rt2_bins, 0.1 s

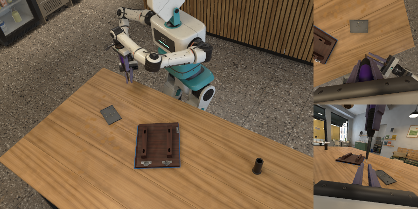R 363 -141 136, 53 84 -8, 85 -53 0, 16. L 376 -119 278, -1 0 -100, 5 -100 0, 31. Base. Camera 974 1223 1479, -34 -59 -74, -80 59 -10

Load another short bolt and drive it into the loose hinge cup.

0 132 131 128 116 134 128 223 127 138 129 128 128 127 208 128 128 128
